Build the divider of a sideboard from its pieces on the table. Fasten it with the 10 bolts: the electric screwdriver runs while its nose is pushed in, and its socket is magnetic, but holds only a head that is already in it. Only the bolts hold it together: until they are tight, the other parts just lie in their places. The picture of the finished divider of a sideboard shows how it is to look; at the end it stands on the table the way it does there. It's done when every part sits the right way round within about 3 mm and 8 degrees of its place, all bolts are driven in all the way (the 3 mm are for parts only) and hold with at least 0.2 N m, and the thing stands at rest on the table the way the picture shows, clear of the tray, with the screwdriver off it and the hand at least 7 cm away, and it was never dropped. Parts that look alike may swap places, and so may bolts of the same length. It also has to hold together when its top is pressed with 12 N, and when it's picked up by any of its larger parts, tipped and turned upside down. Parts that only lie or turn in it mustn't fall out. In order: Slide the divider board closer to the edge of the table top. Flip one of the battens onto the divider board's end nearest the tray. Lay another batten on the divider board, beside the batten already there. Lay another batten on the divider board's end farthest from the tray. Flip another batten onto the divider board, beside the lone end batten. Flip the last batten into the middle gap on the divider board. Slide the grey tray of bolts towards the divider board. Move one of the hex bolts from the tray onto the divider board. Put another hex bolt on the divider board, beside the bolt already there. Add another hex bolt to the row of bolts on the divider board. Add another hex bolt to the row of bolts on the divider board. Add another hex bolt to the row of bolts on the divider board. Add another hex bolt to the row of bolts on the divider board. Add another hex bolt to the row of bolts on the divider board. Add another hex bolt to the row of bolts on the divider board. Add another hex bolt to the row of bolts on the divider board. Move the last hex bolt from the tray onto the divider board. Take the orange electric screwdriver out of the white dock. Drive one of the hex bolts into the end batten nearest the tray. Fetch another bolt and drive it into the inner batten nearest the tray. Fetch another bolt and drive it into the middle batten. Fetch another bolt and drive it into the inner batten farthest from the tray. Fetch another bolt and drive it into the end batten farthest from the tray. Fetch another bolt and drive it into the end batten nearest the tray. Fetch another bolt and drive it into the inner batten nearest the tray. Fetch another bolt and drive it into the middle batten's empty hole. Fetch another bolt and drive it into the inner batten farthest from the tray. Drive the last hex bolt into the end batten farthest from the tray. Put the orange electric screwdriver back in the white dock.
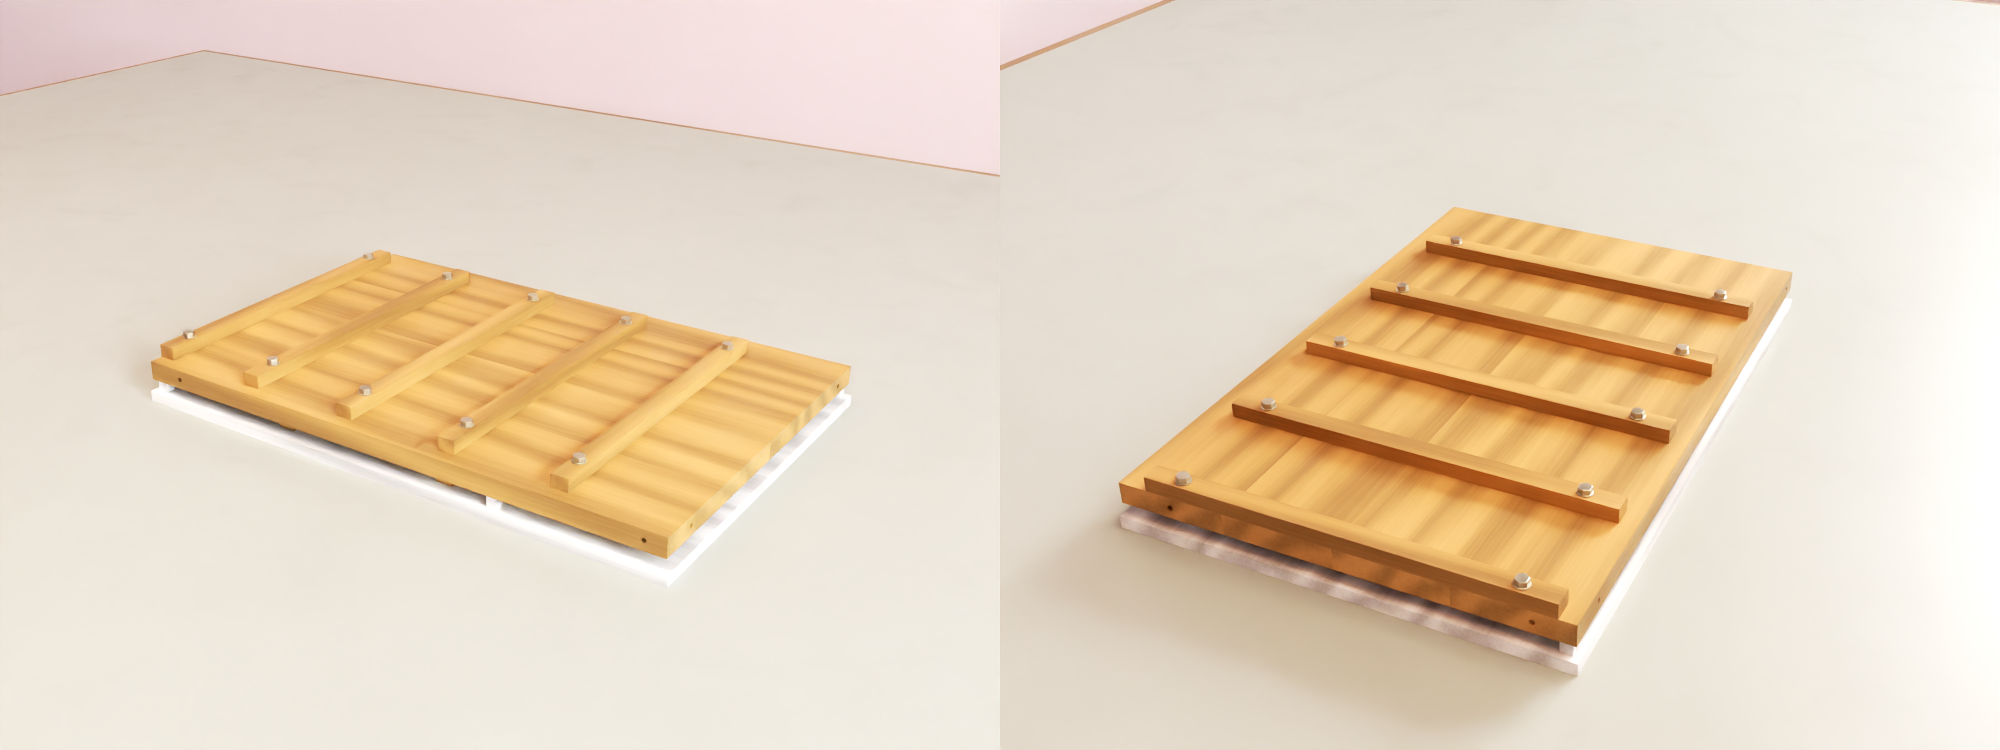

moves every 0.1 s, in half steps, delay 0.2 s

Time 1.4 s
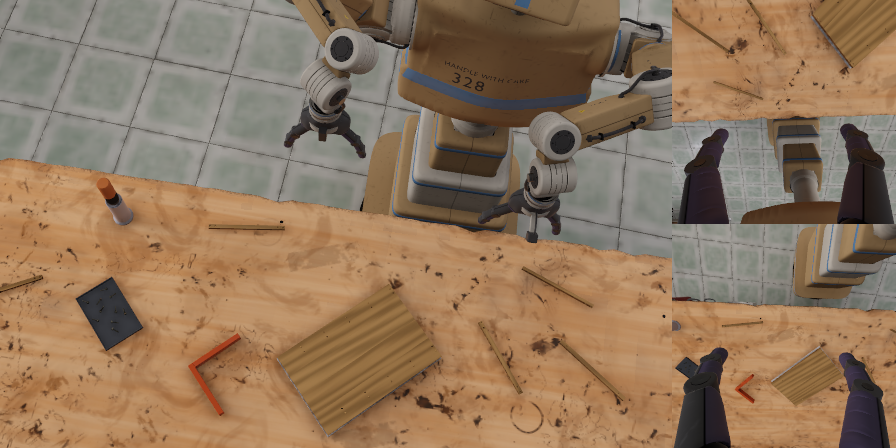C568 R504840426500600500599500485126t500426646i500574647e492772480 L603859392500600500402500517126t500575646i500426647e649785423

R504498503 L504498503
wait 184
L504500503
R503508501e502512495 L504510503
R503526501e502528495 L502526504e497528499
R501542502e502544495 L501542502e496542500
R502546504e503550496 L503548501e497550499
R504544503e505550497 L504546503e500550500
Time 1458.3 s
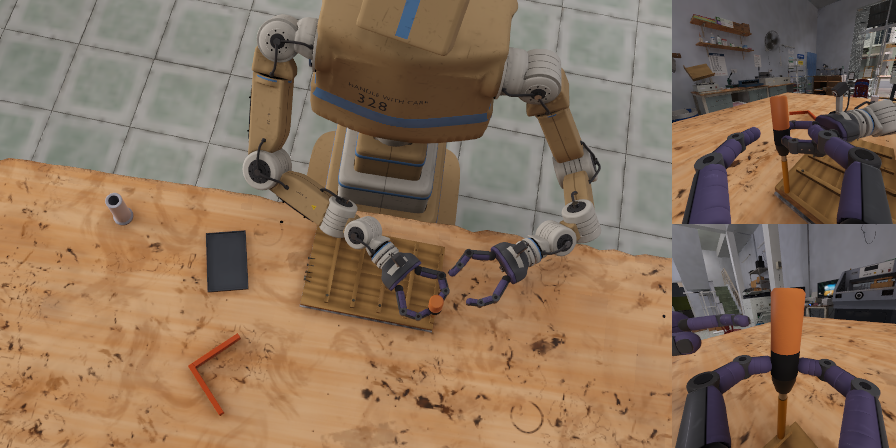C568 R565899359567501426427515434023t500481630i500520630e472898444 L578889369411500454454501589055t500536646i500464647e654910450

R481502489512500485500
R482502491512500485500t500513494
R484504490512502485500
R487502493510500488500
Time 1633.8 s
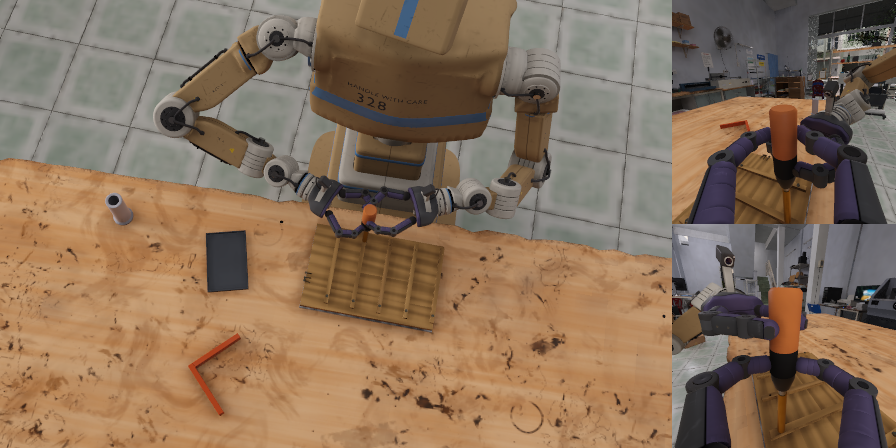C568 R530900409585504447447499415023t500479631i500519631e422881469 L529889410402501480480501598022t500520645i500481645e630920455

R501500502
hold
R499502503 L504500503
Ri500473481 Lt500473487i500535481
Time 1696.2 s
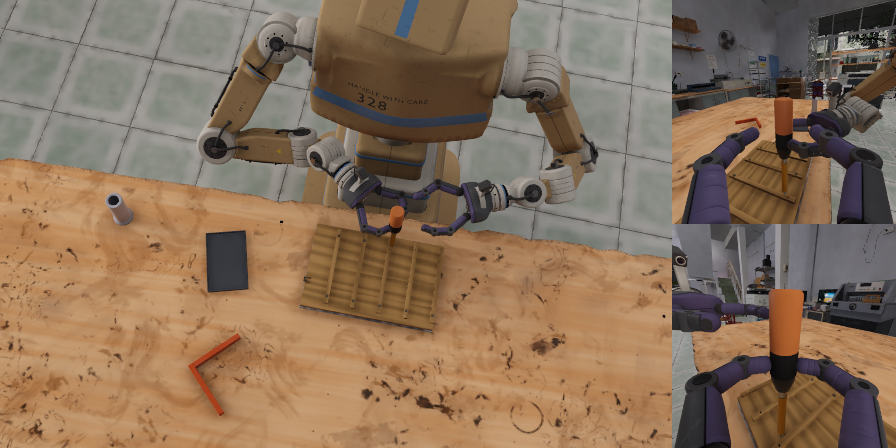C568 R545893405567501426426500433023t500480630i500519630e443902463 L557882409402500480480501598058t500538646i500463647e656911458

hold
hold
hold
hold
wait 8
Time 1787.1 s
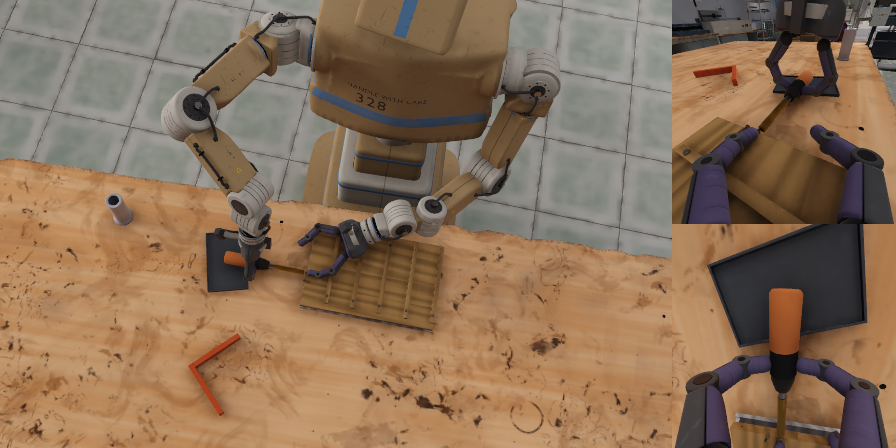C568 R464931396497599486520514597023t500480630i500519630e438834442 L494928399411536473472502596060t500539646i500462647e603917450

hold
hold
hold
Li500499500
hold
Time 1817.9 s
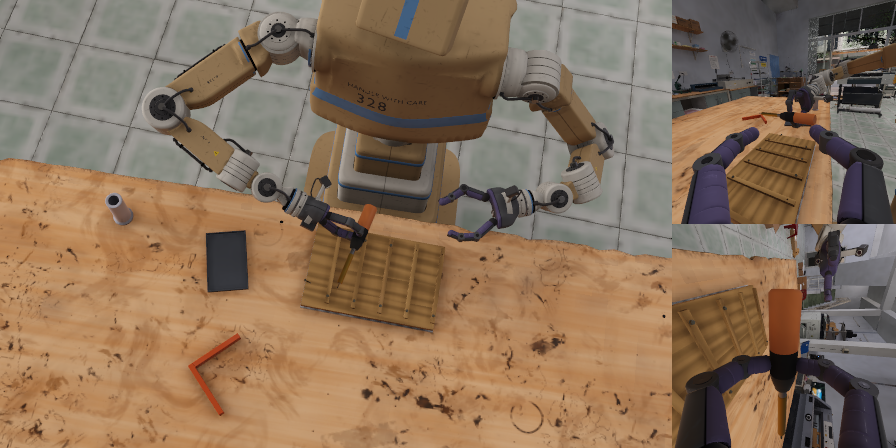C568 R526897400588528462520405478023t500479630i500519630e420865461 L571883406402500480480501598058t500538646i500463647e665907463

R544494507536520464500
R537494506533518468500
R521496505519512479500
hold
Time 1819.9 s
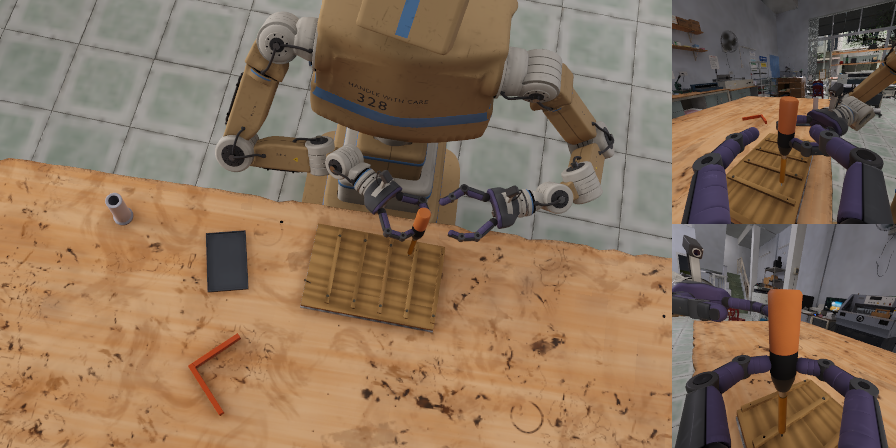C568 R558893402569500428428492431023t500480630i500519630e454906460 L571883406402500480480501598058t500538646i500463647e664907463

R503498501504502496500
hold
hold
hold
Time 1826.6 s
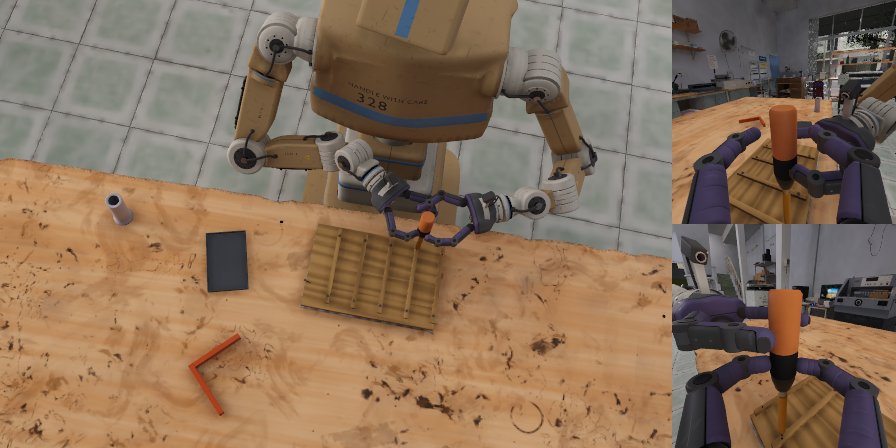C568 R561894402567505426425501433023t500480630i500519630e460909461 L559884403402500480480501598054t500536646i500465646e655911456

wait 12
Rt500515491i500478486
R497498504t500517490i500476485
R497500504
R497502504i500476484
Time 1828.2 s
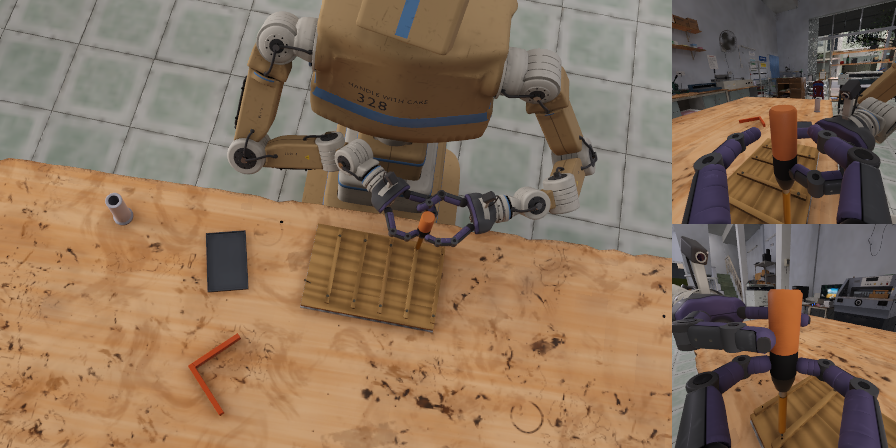C568 R561894402567505426425501433023t500480630i500519630e460909461 L559884403402500480480501598054t500536646i500465646e655911456

R499502503
R500502504
R500500504
hold
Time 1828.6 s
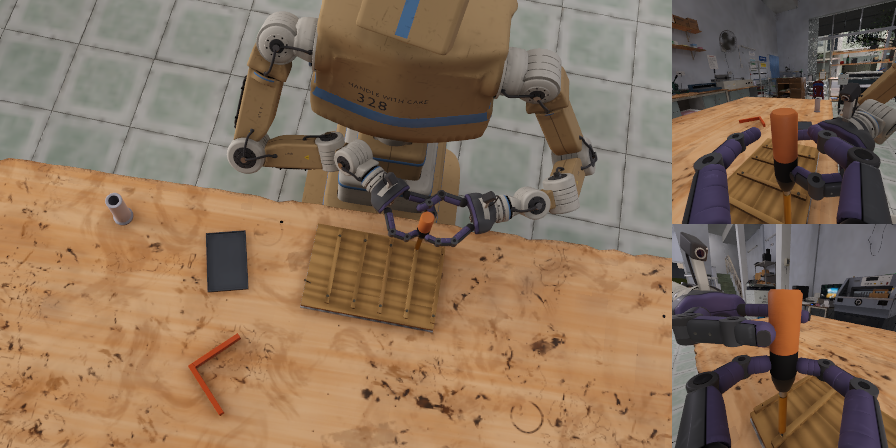C568 R561895403567505426425501433023t500480630i500519630e460910461 L559884403402500480480501598054t500536646i500465646e655911456

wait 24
Ri500476485
hold
hold
hold
hold
hold
hold
hold
hold
hold
hold
R499496503
R497492504
R497490504
hold
hold
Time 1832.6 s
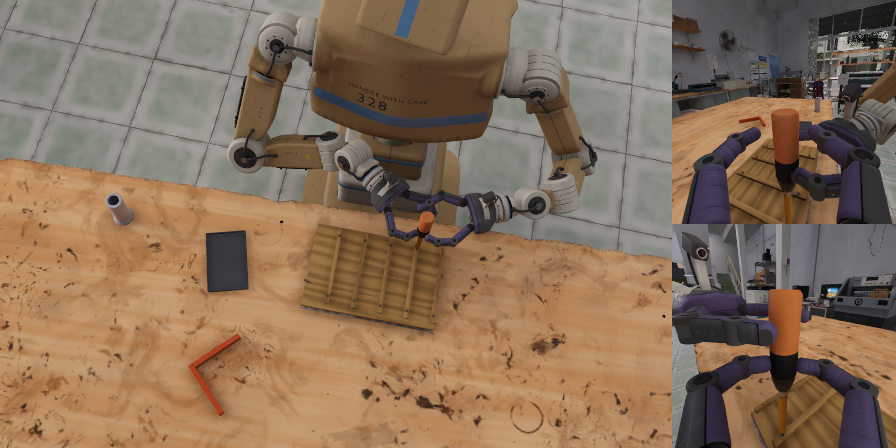C568 R561895403567505426425501433023t500480630i500519630e460910461 L559884403402500480480501598054t500536646i500465646e655911456

R500496500
hold
R498498501
R499500503
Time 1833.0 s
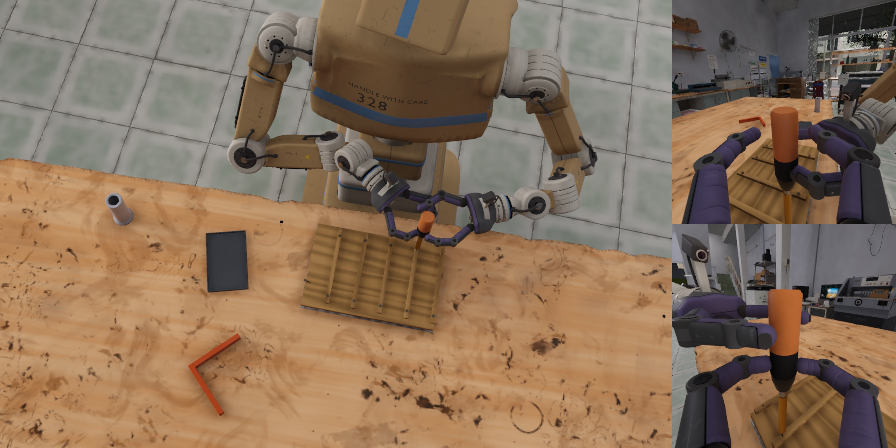C568 R561894403567505426425501433023t500480630i500519630e460910461 L559884403402500480480501598054t500536646i500465646e655911456

R499500503
R499500503
R497500504
hold
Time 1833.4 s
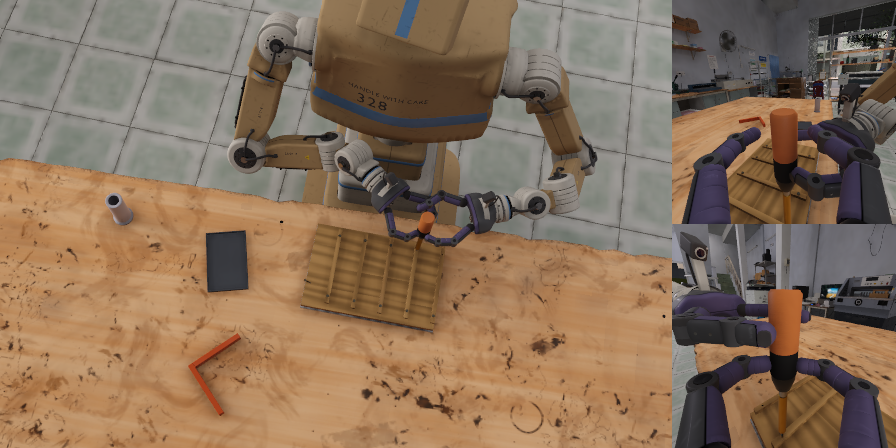C568 R561895402567504426425501433023t500480630i500519630e460910461 L559884403402500480480501598054t500536646i500465646e655911456

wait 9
R499498503
R499500503
R497500504
hold
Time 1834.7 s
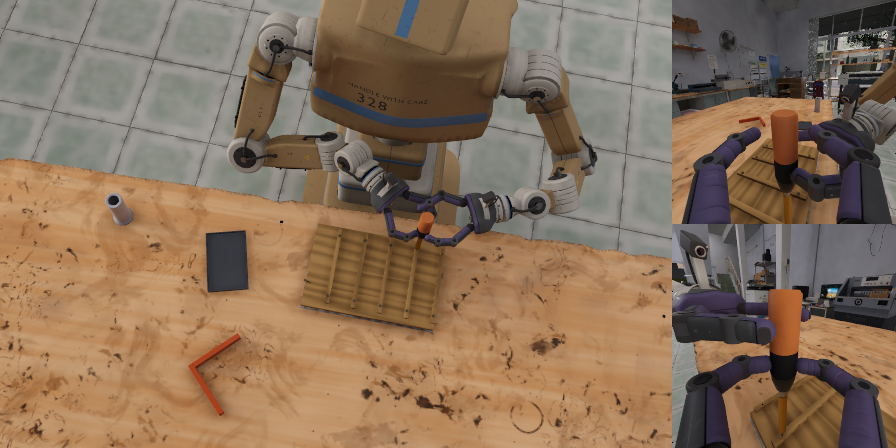C568 R561895403567505426425501433023t500480630i500519630e460910462 L559884403402500480480501598054t500536646i500465646e655911456

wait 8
Lt500499500i500501500
R498498501 L499498503t500496500i500504500
L499500503t500490498i500514498
R499500503 L499504503t500483496i500525494
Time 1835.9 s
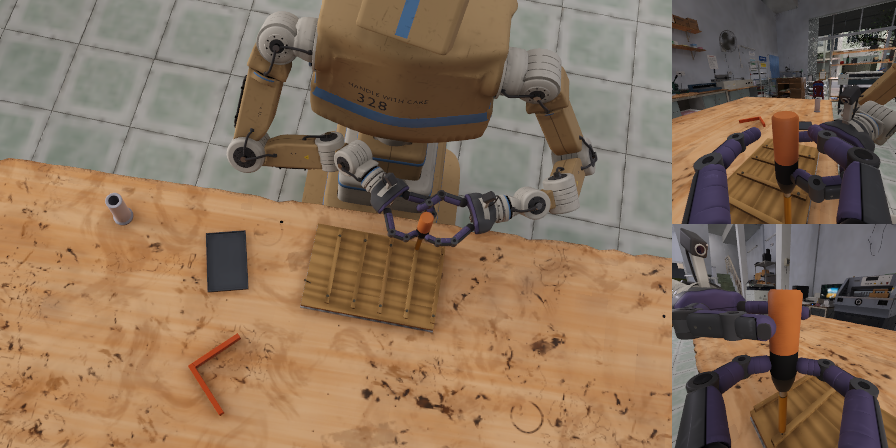C568 R560896403567504426425501433023t500480630i500519630e460910462 L559884403402500480480501598054t500536646i500465646e655911456

R499502503 L498506501t500476492i500534488
L498506501t500505501i500492502
R498500501 L499506503t500510503i500485504
R499498503500500500500 Lt500511503i500483504
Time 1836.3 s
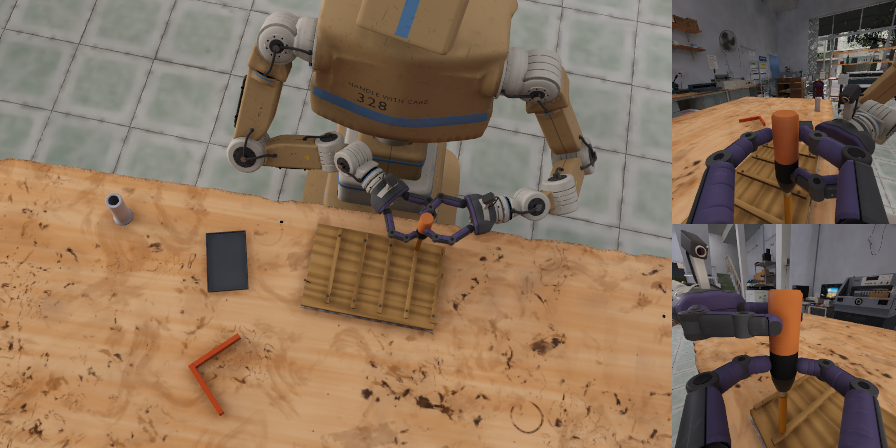C568 R561897403567505426425501433023t500480630i500519630e460910462 L559885403402500480480501598024t500523644i500482643e655912457

Lt500505501i500492501
Lt500501500i500499500
Lt500498499i500502499
hold
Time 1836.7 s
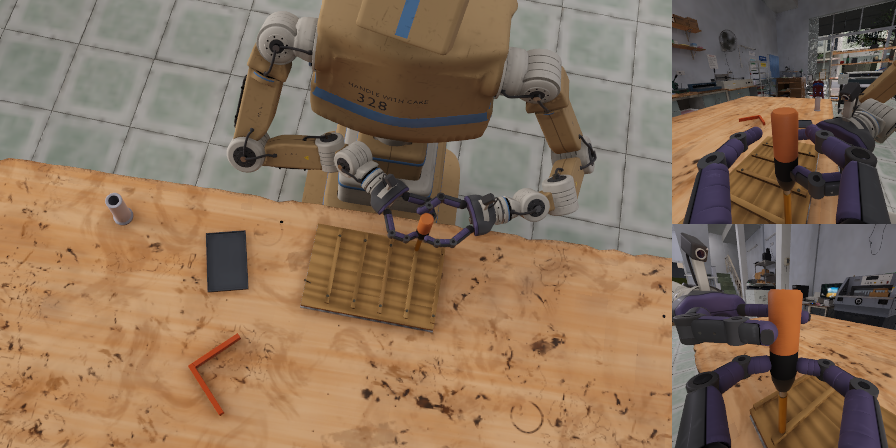C568 R561897403567505426425501433023t500480630i500519630e460910462 L559886403402500480480501598047t500532646i500468647e655912458

Lt500499500
hold
hold
hold
hold
hold
hold
Rt500517489
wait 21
R498496501
R500496500
R500496500
R500496500
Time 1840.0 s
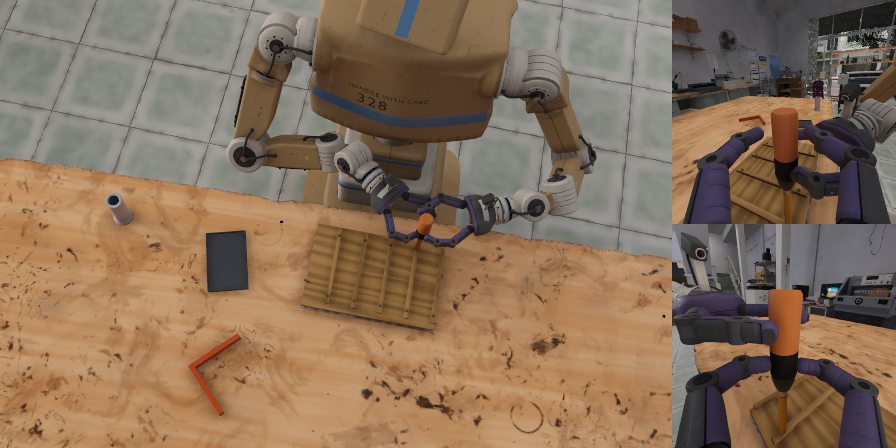C568 R561897402567505426425501433023t500480630i500519630e460910462 L559886403402500480480501598046t500532646i500469646e655912457

hold
hold
hold
R499496503500500500500
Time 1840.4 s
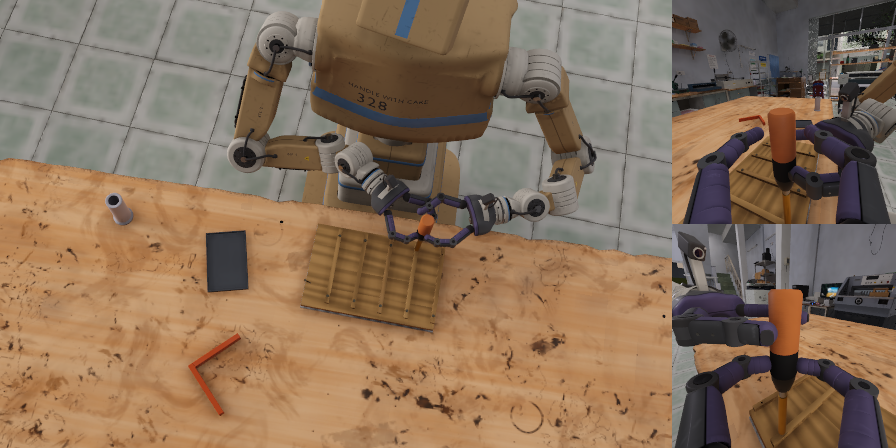C568 R561897402567505426425501433023t500480630i500519630e460910462 L559886403402500480480501598046t500532646i500469646e655912457

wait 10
Rt500517490
hold
hold
hold
hold
hold
Lt500499500i500501500
L498498501t500497499i500504499
L500500500t500489497i500516496
Lt500483495i500524493
L501498502t500478493i500531488
Lt500481494i500527489
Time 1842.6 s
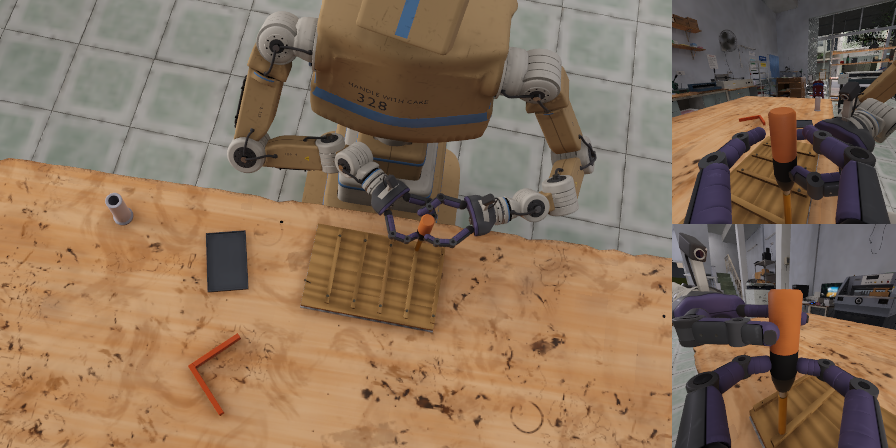C568 R561897402567505426425501433023t500480630i500519630e460910462 L559887403402500480480501598038t500528645i500473645e655912457

Lt500480493i500528488
hold
Lt500480492i500529487
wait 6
Lt500478491i500533484
R499498503 L499498503t500476489i500535482
R499500503 L498500501t500475489i500536481
R499500503 L498500501
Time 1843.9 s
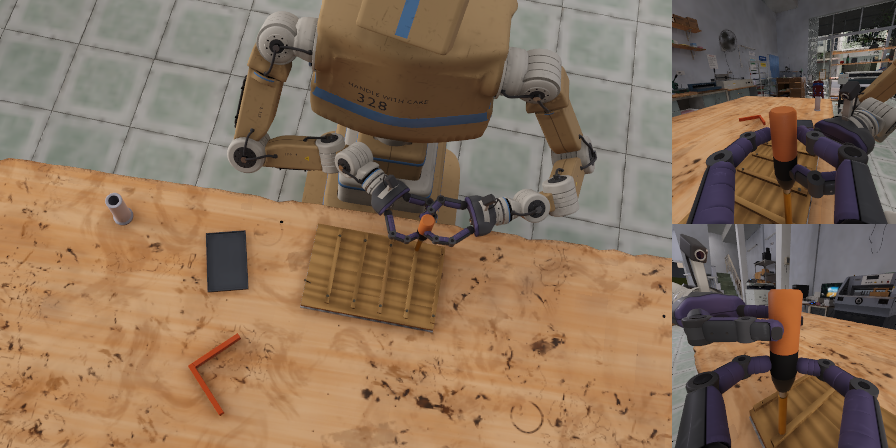C568 R561897402567505426425501433023t500480630i500519630e460910462 L559887403402500480480501598023t500520644i500480645e655912458

R499500503 L498500501
R499500503
L498500501
R499500503
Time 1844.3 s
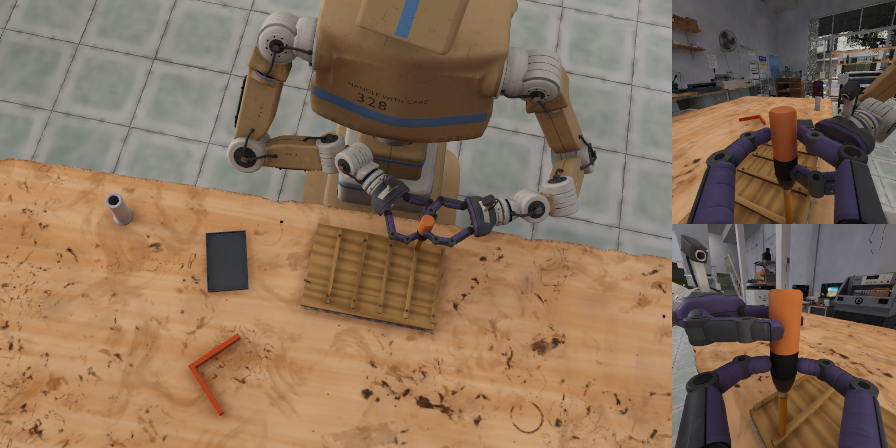C568 R561897402567505426425501433023t500480630i500519630e460910462 L559887403402500480480501598023t500520644i500481644e655912458

R499500503 L499500503
R499502503 L499500503
hold
L498500501
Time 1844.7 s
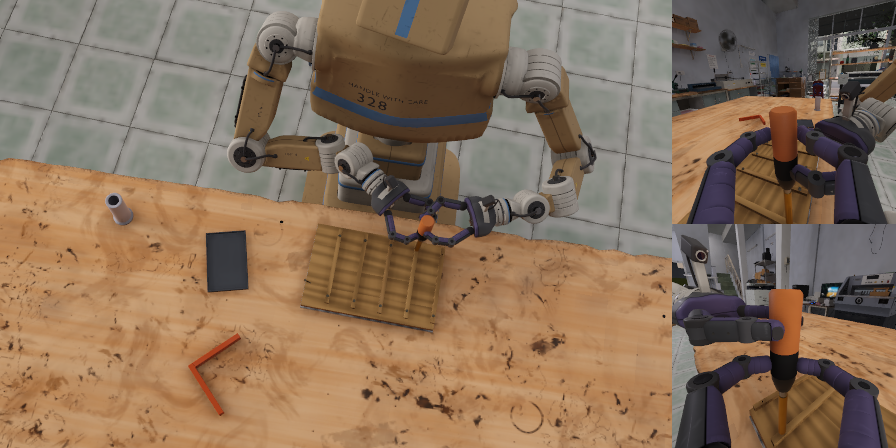C568 R561898402567505426426501433023t500480630i500519630e460910462 L559887403402500480480501598023t500520644i500481644e655912458

hold
Ri500475484 L499500503
hold
R497500504
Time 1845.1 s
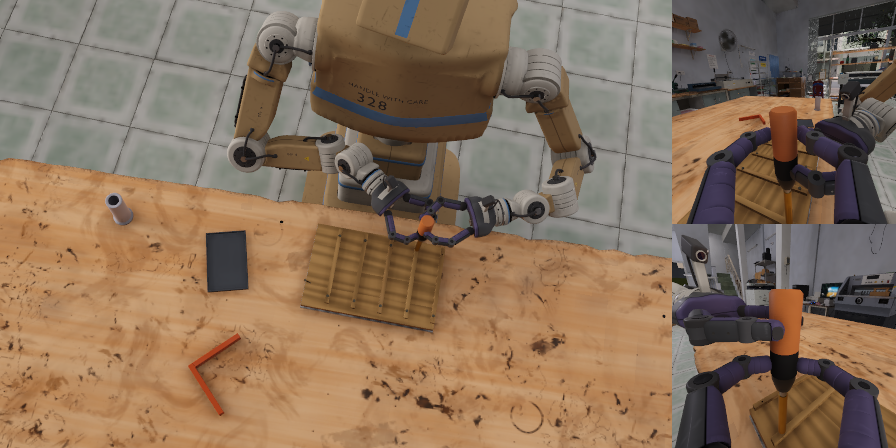C568 R561898402567505426426501433023t500480630i500519630e460910462 L559888403402500480480501598023t500520644i500481644e655912458

hold
R499500503 L499500503
hold
R501500502
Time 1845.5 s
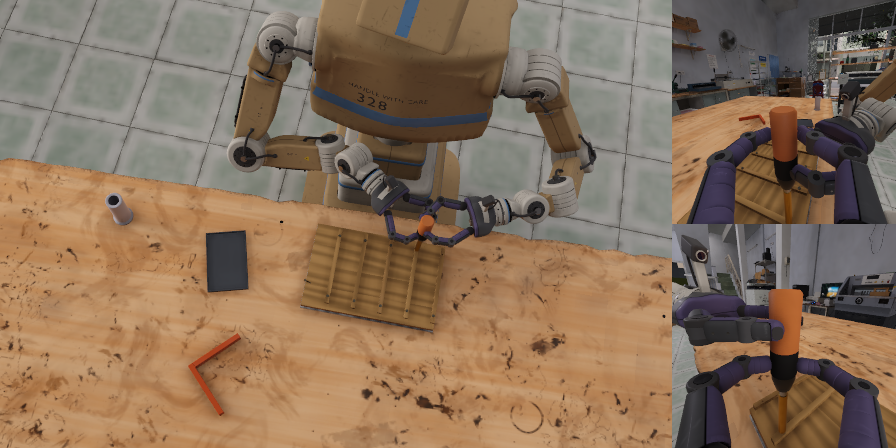C568 R561898402567505426426501433023t500480630i500519630e460910462 L559888403402500480480501598023t500521644i500481644e655912458

L498500501
hold
hold
L497500504
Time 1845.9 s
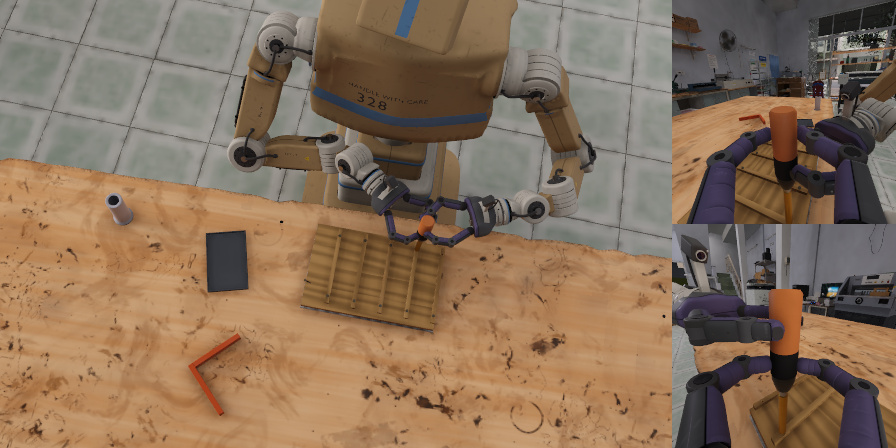C568 R561898402567505426426501433023t500480630i500519630e460910462 L559888403402500480480501598023t500520644i500481644e655912458

R499500503
hold
R498500501
hold
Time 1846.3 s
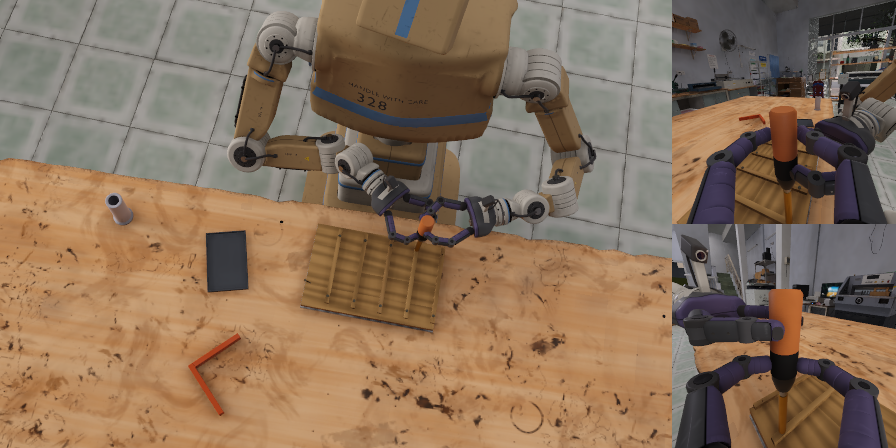C568 R561898402567505426426501433023t500480630i500519630e460910462 L559888403402500480480501598023t500520644i500481644e655912458

hold
R499500503 L499500503
hold
hold
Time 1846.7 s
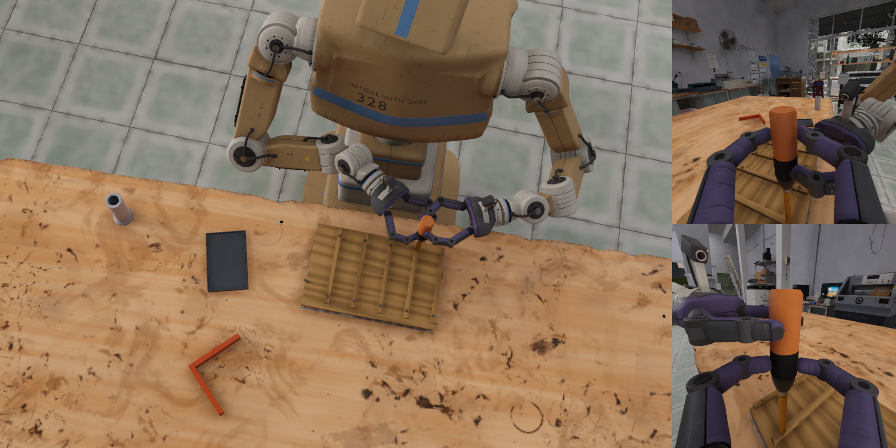C568 R561898402567505426426501433023t500480630i500519630e460910462 L559888403402500480480501598023t500520644i500481644e655912458

R498502501
hold
hold
L498498501
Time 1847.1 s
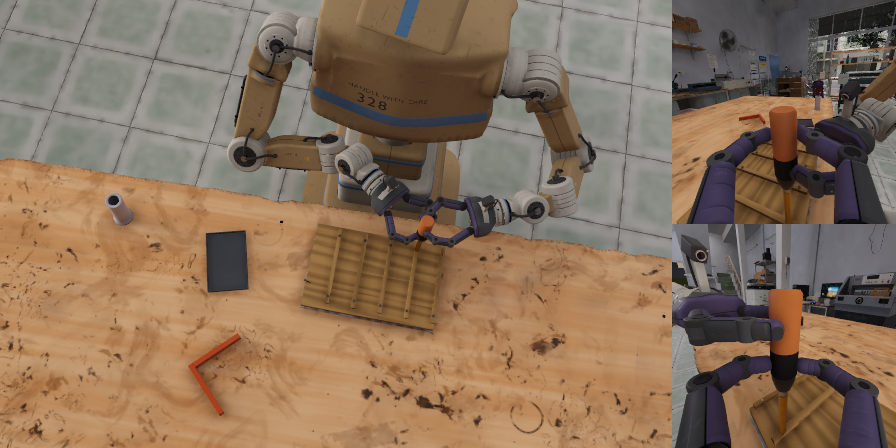C568 R561899402567505426426501433023t500480630i500519630e460911462 L559888403402500480480501598023t500520644i500481644e655912458

R498500501
hold
R498500501 L499500503
hold
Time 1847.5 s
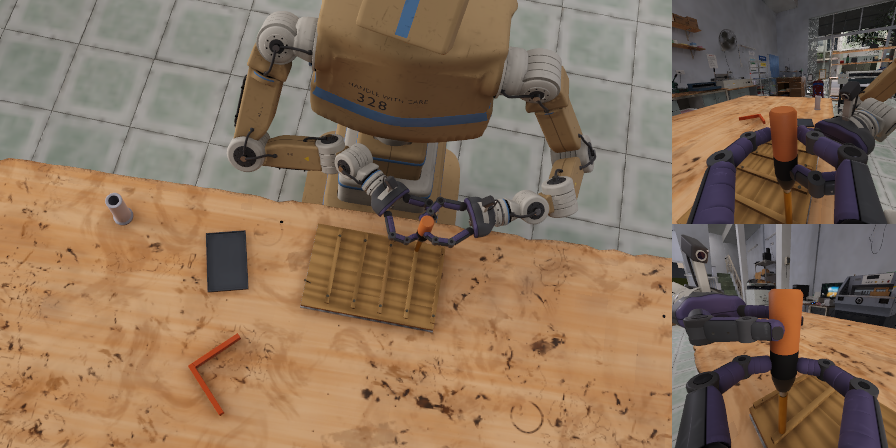C568 R561899402567505426426501433023t500480630i500519630e460911462 L559888403402500480480501598023t500520644i500481644e655912458

hold
hold
hold
hold
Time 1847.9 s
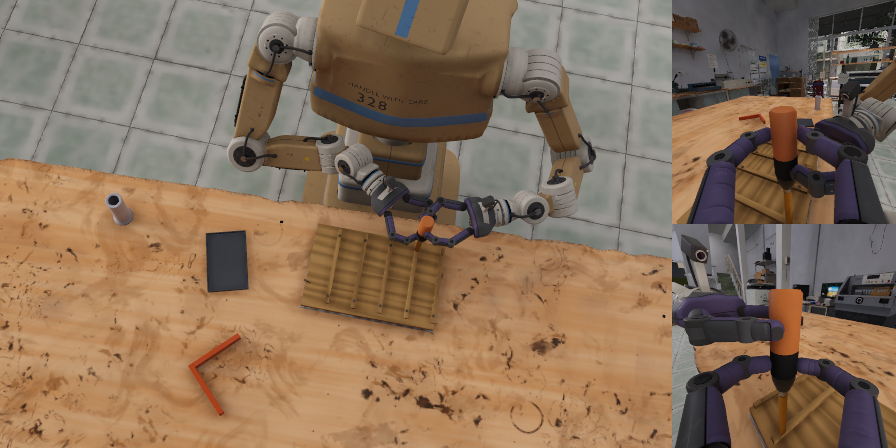C568 R561899402567505426426501433023t500480630i500519630e460910462 L559888403402500480480501598023t500520644i500481644e655912459

L499500503
hold
hold
R498500501
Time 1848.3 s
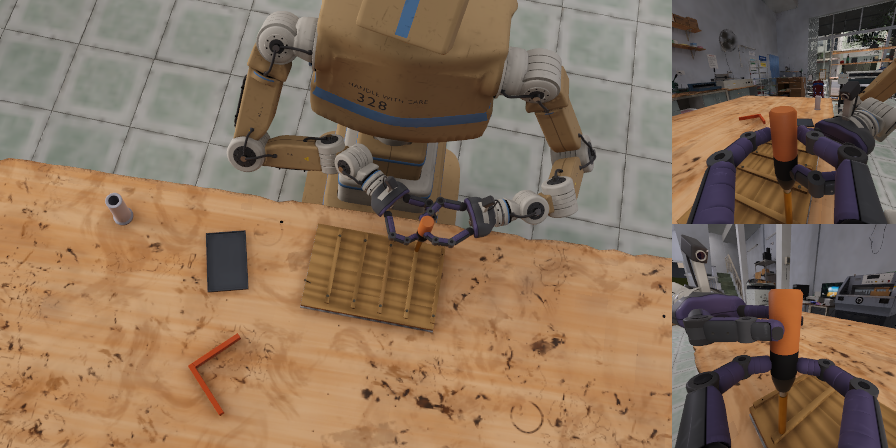C568 R561899402567505426426501433023t500480630i500519630e460910462 L559889403402500480480501598023t500520644i500481644e655912459

L499500503
hold
R498502501
hold
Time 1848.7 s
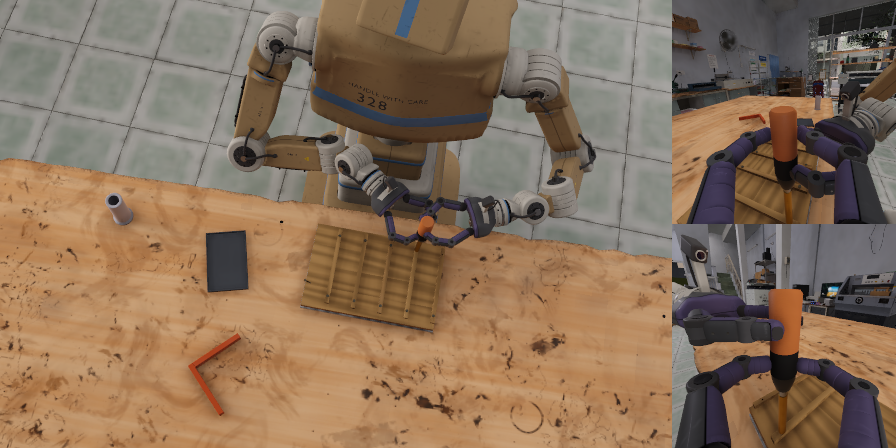C568 R561899402567505426426501433023t500480630i500519630e460911463 L559889403402500480480501598023t500520644i500481644e655912459

hold
L499500503
hold
Rt500516491i500474482 Lt500474487i500535482
